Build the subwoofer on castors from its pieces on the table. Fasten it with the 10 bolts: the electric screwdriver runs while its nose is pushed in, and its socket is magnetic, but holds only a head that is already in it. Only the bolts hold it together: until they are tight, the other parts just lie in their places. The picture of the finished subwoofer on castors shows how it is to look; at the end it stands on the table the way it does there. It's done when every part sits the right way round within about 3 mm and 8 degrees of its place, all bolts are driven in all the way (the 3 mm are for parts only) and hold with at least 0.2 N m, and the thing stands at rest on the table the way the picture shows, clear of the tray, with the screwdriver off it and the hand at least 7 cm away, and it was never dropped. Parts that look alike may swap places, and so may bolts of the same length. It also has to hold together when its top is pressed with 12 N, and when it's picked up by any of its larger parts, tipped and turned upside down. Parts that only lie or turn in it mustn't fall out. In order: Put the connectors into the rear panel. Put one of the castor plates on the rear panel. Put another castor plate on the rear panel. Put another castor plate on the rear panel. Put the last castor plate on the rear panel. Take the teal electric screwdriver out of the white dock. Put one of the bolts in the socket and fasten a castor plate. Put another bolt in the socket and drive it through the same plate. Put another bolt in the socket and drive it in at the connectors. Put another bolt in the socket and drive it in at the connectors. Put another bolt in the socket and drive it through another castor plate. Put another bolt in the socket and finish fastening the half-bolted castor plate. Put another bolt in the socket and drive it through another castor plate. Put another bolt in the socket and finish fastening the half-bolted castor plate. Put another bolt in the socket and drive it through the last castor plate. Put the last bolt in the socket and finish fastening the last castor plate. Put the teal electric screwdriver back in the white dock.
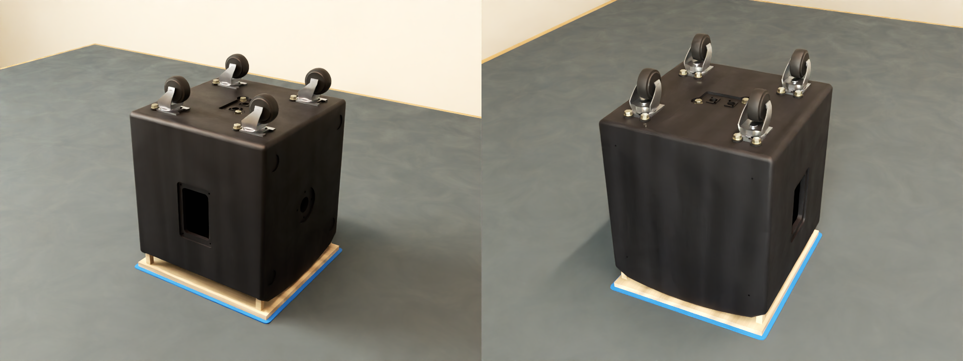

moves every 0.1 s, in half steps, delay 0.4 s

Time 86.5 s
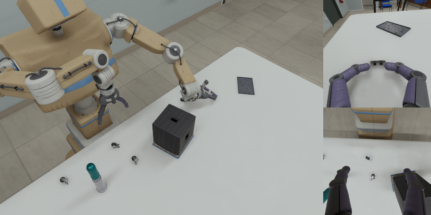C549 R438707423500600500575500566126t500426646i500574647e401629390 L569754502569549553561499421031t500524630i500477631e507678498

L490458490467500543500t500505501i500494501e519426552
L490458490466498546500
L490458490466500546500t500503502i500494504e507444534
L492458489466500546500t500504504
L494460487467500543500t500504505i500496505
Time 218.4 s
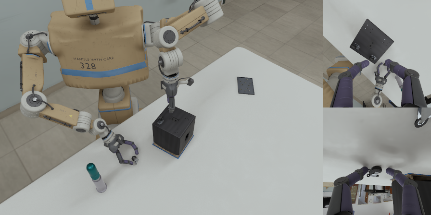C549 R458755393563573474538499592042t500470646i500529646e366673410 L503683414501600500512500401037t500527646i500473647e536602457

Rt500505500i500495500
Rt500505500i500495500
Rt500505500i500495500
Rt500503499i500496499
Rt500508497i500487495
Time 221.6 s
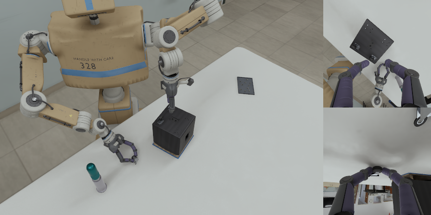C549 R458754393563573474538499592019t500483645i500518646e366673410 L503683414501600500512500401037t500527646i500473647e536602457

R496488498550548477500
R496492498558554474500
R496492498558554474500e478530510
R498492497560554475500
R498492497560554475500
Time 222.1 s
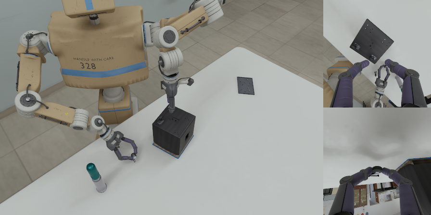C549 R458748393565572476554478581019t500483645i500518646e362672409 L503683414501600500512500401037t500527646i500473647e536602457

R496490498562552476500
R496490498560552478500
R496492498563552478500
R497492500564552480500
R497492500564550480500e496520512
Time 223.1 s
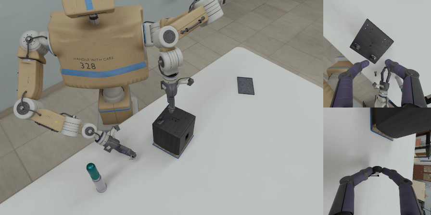C549 R457746392574566486555429457019t500483645i500518646e353688417 L503683414501600500512500401037t500527646i500473647e536602457

R496492498564544487500
R497496500555538488500
R498508501539526492500
R497520502522514497500
R496528501509506499500
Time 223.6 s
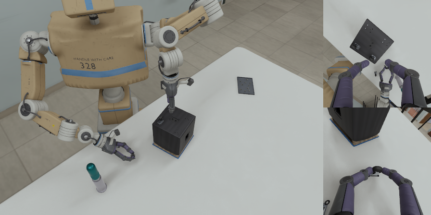C549 R457744392578561492511473404018t500483645i500518646e353694421 L503683414501600500512500401037t500527646i500473647e536602457

R497526502
R498512501
R498502501
hold
hold
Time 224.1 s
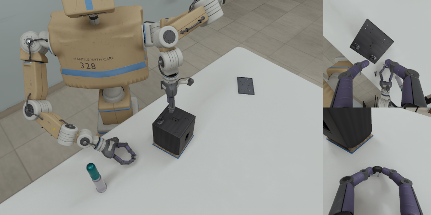C549 R457748392580560494493499400018t500483645i500518646e355698424 L503683414501600500512500401037t500527646i500473647e536602457

hold
R497500502
R498502501
R500504503
R500504503
R497506502
R497506502
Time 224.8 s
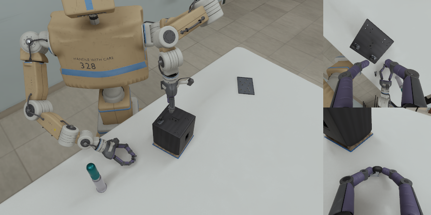C549 R457750392580560494493498400018t500483645i500518646e356698425 L503683414501600500512500401037t500527646i500473647e536602457

R498506504
R500506503
R498506501
R498504501
R498496501
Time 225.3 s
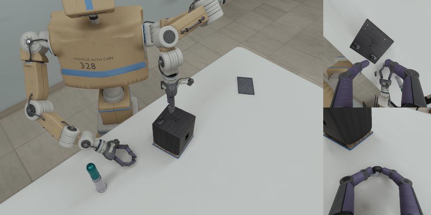C549 R457753392580560494493498400018t500483645i500518646e356699425 L503683414501600500512500401037t500527646i500473647e536602457

hold
hold
hold
hold
hold
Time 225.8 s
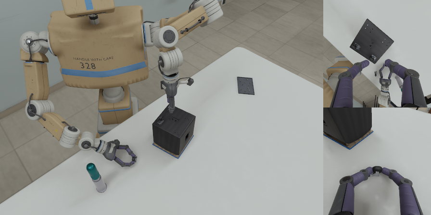C549 R457753392580560494493498400018t500483645i500518646e357699426 L503683414501600500512499401037t500527646i500473647e536602457

Rt500513495i500481492
Rt500505499i500492498
Rt500499500i500501500
Rt500497500i500503500
Rt500495500i500505500
Rt500490500i500510500
Rt500491500
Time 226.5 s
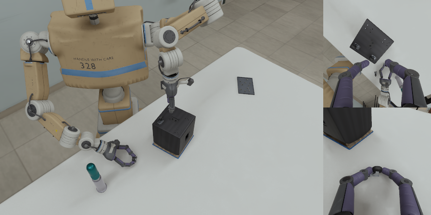C549 R457753392580560494493498400020t500482646i500518646e357699426 L503683414501600500512500401037t500527646i500473647e536602457

Ri500506500
Rt500498500i500502500
hold
R497496502
R494484502
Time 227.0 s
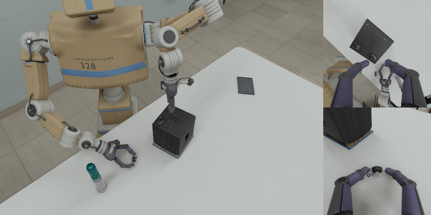C549 R457753392580560494493498400040t500471646i500528646e357699426 L503683414501600500512500401037t500527646i500473647e536602457

R490470502
R487456502
R488446504
R490448502
R492458503
R495474503
R497490502
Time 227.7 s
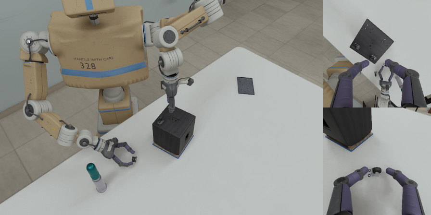C549 R456748392580560494493498400042t500470646i500529646e354699425 L503683414501600500512500401037t500527646i500473647e536602457

hold
hold
hold
hold
hold
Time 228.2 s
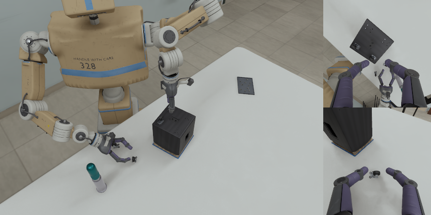C549 R454740392580560494493498400042t500470646i500529646e351697423 L503683414501600500512500401037t500527646i500473647e536602457

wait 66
R494494502497496502500 L492498499500504500500
R481486504487488506500 L474498491500514500500
R463474504474478511500 L452498480500528500500
R443458506458464517500 L427500468500546500500
R431448506448452524500 L413506459500558500500
R425446508446446528500 L414520460498562501500
R428448509448444527500 L425540467498562501500
R428446512449440528500e464422469 L441566475498562501500
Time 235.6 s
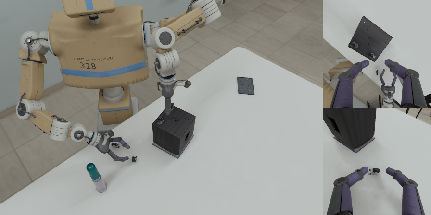C549 R451738392578563494502489401042t500470646i500529646e349694422 L499683411501600500502500400037t500527646i500473647e532601453

R426448510452438529500 L453584482498562501500
R427448507455436527500e470412477 L461592486498562501500e463542458
R424448507458432527500e467400481 L464596486497562502500
R425448508461432527500e470394489 L464596486498560504500
R427446507463432528500e473386497 L462596485500562503500
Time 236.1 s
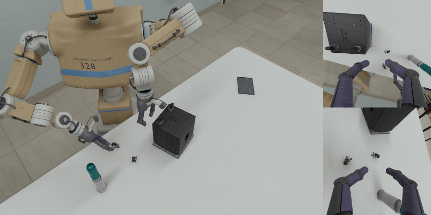C549 R431726393565576495551452429042t500470646i500529646e337678414 L479692401501600500449501414037t500527646i500473647e515604440

R427446507465428527500e476384504 L462598485498564501500e457578459
R428450509470428526500e481398511 L464598484497560502500e465592464
R429448510472428527500e484406519 L465594481497558502500e465592471
R426444510475424527500e486404525 L470588482497552502500e462586478
R428448509479424527500e491410529 L483574490497536500500e475574486
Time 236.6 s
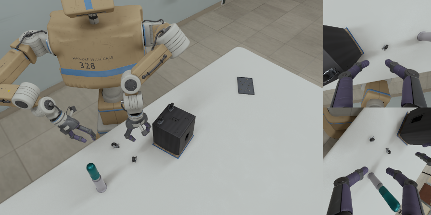C549 R411713394548588496587452492042t500470646i500529646e328653410 L468717396500600500411500454037t500527646i500473647e503617429

R430448508481424525500e496414532 L493560497497520500500
R430448508484424526500e498418536 L500548500
R431446509487422524500e504420541 L503532500e498534497
R430444508490420524500e510422542
R432446508493424525500e515428543 L502502503
